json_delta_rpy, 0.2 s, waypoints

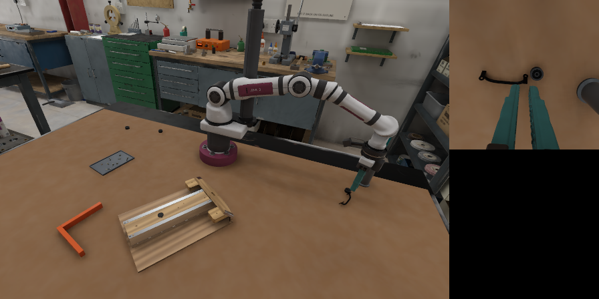R 28 551 53, -1 -3 -100, -92 38 0, 13. Camera 785 337 599, -78 -30 -55, -39 92 4

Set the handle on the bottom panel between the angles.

{"arm": {"position": {"x": 0.0, "y": 1.4, "z": -12.0}, "rotation": {"roll": 0.3, "pitch": 0.3, "yaw": 0.0}}}
